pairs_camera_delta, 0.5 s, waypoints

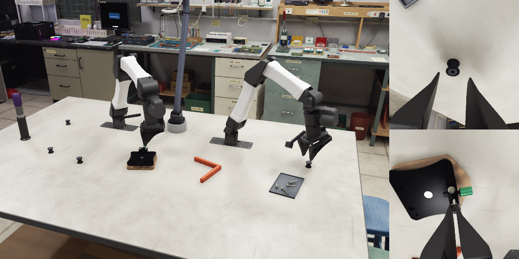R -214 56 1571, 9 90 43, 1 -43 90, 7. L 461 109 1498, 26 81 52, -40 -40 83, 44. Camera 777, -1 -91 -41

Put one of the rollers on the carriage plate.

R: position x=+0 y=+3 z=+1 grip=-7 | L: position x=+0 y=+0 z=+0 rotation rx=-0.8 ry=+0.2 rz=-0.2
